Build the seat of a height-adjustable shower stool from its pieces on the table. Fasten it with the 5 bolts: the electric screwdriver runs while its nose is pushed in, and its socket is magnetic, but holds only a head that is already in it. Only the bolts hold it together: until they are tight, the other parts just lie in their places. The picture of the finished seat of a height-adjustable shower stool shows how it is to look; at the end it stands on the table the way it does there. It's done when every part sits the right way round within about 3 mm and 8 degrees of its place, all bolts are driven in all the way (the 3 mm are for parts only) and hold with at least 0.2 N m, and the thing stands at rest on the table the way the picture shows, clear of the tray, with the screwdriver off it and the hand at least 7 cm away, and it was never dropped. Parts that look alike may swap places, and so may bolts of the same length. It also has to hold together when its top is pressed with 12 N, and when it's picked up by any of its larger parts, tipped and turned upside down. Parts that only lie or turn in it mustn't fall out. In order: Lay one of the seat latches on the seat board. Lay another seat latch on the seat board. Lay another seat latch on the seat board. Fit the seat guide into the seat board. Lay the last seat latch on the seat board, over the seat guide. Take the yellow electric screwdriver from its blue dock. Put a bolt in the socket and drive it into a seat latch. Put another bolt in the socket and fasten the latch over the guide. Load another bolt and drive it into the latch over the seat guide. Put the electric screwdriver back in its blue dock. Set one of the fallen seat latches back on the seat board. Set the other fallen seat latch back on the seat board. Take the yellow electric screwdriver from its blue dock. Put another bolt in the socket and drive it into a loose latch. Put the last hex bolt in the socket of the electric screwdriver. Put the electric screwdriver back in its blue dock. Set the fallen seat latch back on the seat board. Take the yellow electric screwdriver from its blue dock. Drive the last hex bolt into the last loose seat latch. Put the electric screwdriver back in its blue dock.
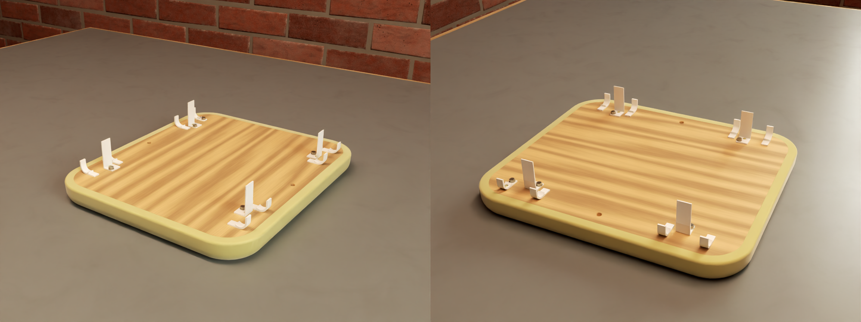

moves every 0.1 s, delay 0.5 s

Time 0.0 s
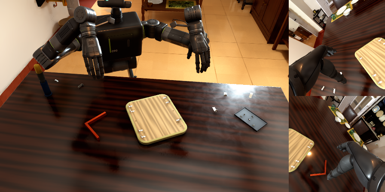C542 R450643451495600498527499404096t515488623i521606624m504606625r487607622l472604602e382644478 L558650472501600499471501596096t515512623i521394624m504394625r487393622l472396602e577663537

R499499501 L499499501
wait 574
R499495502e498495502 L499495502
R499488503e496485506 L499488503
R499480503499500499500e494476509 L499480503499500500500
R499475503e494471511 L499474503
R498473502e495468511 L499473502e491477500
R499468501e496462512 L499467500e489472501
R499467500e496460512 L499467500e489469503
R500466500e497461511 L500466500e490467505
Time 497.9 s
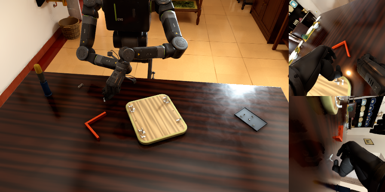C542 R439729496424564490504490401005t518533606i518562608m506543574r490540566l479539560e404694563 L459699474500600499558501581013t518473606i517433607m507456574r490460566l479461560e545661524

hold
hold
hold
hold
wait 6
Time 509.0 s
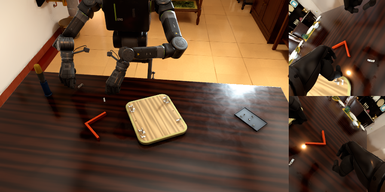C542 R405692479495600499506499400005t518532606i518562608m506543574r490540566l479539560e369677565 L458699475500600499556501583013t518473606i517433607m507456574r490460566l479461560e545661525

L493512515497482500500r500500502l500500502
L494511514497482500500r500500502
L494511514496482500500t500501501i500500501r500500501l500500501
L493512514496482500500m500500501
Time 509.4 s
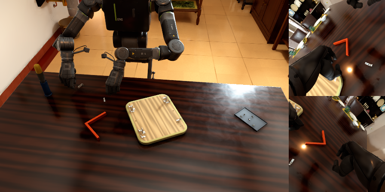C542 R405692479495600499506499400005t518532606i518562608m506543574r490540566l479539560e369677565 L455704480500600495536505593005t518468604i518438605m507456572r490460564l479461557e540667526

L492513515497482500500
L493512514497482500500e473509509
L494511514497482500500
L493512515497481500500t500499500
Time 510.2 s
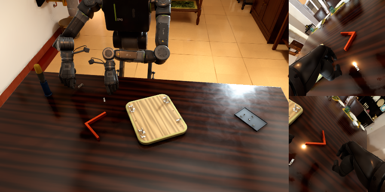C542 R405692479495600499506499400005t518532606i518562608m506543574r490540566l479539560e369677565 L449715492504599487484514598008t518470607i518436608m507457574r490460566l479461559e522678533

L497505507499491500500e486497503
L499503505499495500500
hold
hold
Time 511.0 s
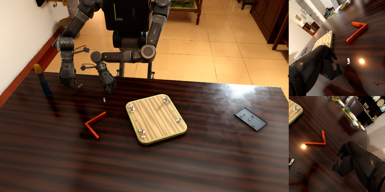C542 R405692479495600499506499400005t518532606i518562608m506543574r490540566l479539560e369677565 L443724501510598482446520582006t518468606i518437608m506457574r490460566l479461559e504679538

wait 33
L500500500500502500500
L498502498500506500500e503495494
L496505495500510501500
L494507493500513501500
L494507494500514500500
L493508494500514500500
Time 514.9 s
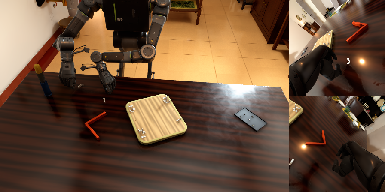C542 R405692479495600499506499400005t518532606i518562608m506543574r490540566l479539560e369677565 L443724501510598482446520582006t518468606i518437608m506457574r490460566l479461559e504679538

L495509495500512501500
L497510497500507501500
L499511499500503500500
L500511501500501500500
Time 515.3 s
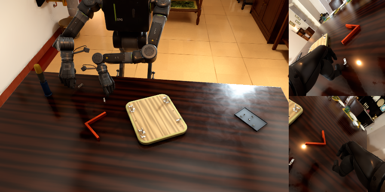C542 R405692479495600499506499400005t518532606i518562608m506543574r490540566l479539560e369677565 L441727498507598481459520589006t518468606i518437608m506457574r490460566l479461559e507678536

L500508501e498500501
L500504501
hold
hold
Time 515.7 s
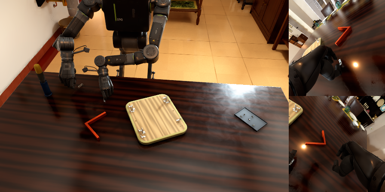C542 R405692479495600499506499400005t518532606i518562608m506543574r490540566l479539560e369677565 L439731496504598481472520594006t518468606i518437608m506457574r490460566l479461559e509678535

hold
hold
Lt500498500i500503500
Lt500496500i501505500
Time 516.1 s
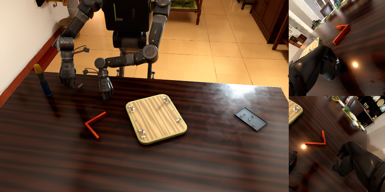C542 R405692479495600499506499400005t518532606i518562608m506543574r490540566l479539560e369677565 L439734496504598481473520594006t518468606i518437608m506457574r490460566l479461559e508679536

Li501505500
Lt500497500i501505500
Li500505500
Lt500498500i500505500
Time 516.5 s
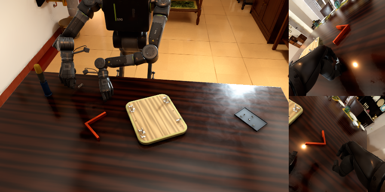C542 R405692479495600499506499400005t518532606i518562608m506543574r490540566l479539560e369677565 L439734496504598481473520594006t518468606i518437608m506457574r490460566l479461559e508679536

Lt500498500i500505500
Lt500497500
Lt500501500i500501499
Lt500499498i501503497m500500499
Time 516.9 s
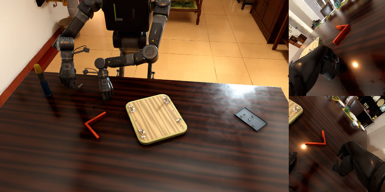C542 R405692479495600499506499400005t518532606i518562608m506543574r490540566l479539560e369677565 L439734496504598481473520594000t518464607i519443608m506457574r490460566l479461559e508679536

Lt500497497i501505497m501500497r500500497l500500497
Li501504498
Lm500500497r500500497
Lm500500497r500500497l501499498
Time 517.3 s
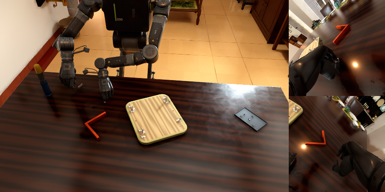C542 R405692479495600499506499400005t518532606i518562608m506543574r490540566l479539560e369677565 L439734496504598481473520594000t518463607i519447609m506457574r490460566l479461559e508679536

Lm500500497l501499498
Lm500500497r500500497l500499498
L501498501m500500497r500499498l500500498
L501492501r500499498l500500498
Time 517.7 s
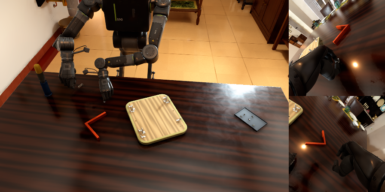C542 R405692479495600499506499400005t518532606i518562608m506543574r490540566l479539560e369677565 L439734496504598481473520594000t518463606i519449608m507457571r490460563l479461557e508679536

L501485501m500499498l500499498
L501482501t501497499r500499499
L501483500
L501488500r500499499
hold
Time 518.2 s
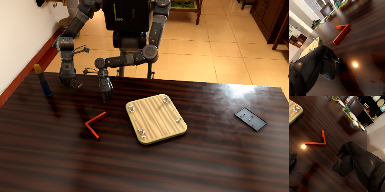C542 R405692479495600499506499400005t518532606i518562608m506543574r490540566l479539560e369677565 L439734496504598481473520594000t518463605i520449608m506457567r490460560l479459554e508679536

hold
hold
L501499501
hold
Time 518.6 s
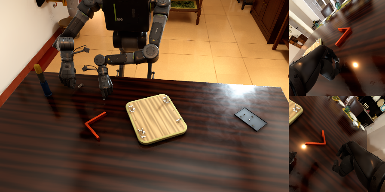C542 R405692479495600499506499400005t518532606i518562608m506543574r490540566l479539560e369677565 L439728496504598481473520594000t518462605i520449608m506456565r490459558l478459552e509677534

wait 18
Lt501497499
hold
hold
hold
hold
hold
hold
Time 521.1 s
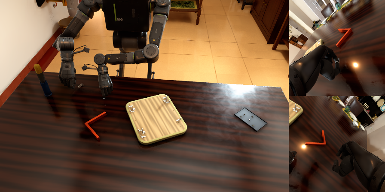C542 R405692479495600499506499400005t518532606i518562608m506543574r490540566l479539560e369677565 L439727496504598481473520594000t518462606i520449608m506456565r490458557l478458552e509677534

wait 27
Lt501497499
hold
hold
hold
hold
hold
hold
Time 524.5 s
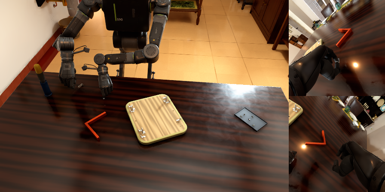C542 R405692479495600499506499400005t518532606i518562608m506543574r490540566l479539560e369677565 L439727496504598481473520594000t518462606i520449608m506456565r490458557l478458552e509677534

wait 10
L502498501
L512495500
L525491498
L536488496e535495490
L541486495
L535488496
L525491497
L513495499
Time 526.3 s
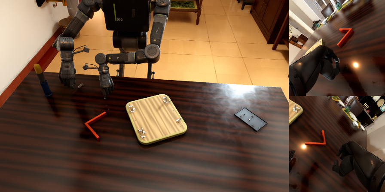C542 R405692479495600499506499400005t518532606i518562608m506543574r490540566l479539560e369677565 L442726496504598481473520594000t518462606i520449608m506456565r490458557l478458552e511677534

L505497500
hold
hold
hold
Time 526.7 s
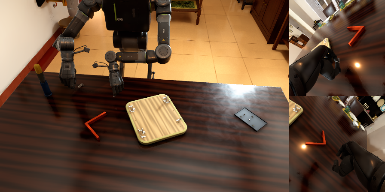C542 R405692479495600499506499400005t518532606i518562608m506543574r490540566l479539560e369677565 L457721494503598481473520594000t518462606i520449608m506456565r490458557l478458552e526675530

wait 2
B501503500
B505513500
B510526500
L505500499 B515538501
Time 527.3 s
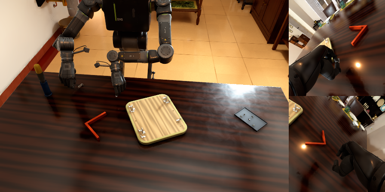C542 R405692479495600499506499400005t518532606i518562608m506543574r490540566l479539560e369677565 L459720494504598481473520594000t518462606i520449608m506456565r490458557l478458552e530675530

B518548501
B521555501
B522556500
B521554501
